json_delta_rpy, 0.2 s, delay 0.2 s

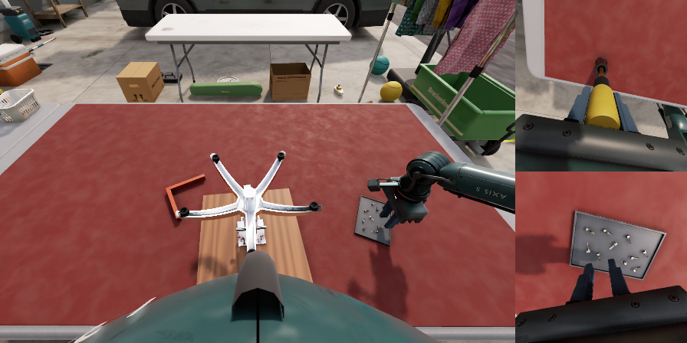R 440 -366 43, -1 0 -100, 100 3 -1, 24. L 303 705 271, 0 0 -100, 0 -100 0, 34. Base. Head 0 47. Camera 109 0 598, 68 0 -73, 0 -100 0

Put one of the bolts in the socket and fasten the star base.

{"right": {"position": {"x": -0.4, "y": -0.7, "z": -0.7}, "grip": 0.08}, "left": {"position": {"x": 3.4, "y": -16.3, "z": 22.4}, "grip": 0.00}}
